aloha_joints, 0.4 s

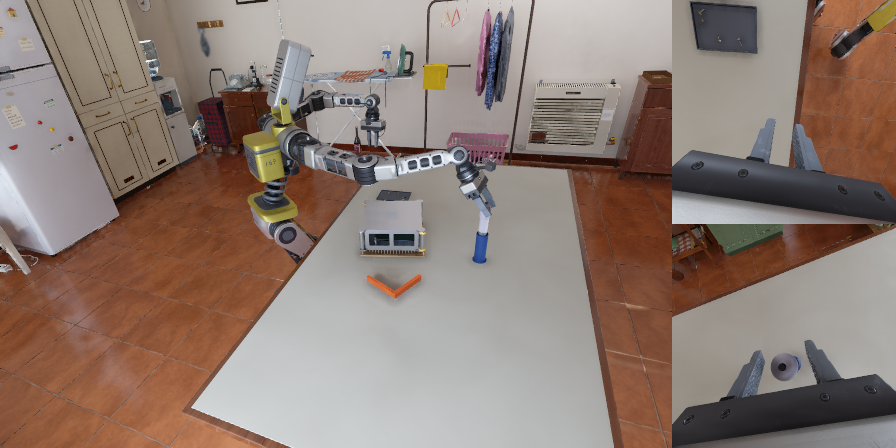R joints 86 79 -76 51 -116 68 -146, 426 -769 214, 28 -50 -82, -87 -50 0, 57. L joints 100 14 -97 70 -76 89 -95, 506 42 195, -6 -3 -100, -49 87 0, 26. Torso joints 358. Base. Camera -496 -1525 873, 37 77 -52, 87 -48 -9
[1.748, 0.243, -1.685, 1.227, -1.327, 1.562, -1.654, 0.23, 1.503, 1.383, -1.335, 0.892, -2.021, 1.179, -2.542, 0.52, 0.358, 0.000, 0.000, 0.000]

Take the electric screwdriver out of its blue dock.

[1.748, 0.243, -1.685, 1.227, -1.327, 1.562, -1.654, 0.23, 1.398, 1.395, -1.367, 0.914, -1.973, 1.075, -2.486, 0.52, 0.358, 0.000, 0.000, 0.000]
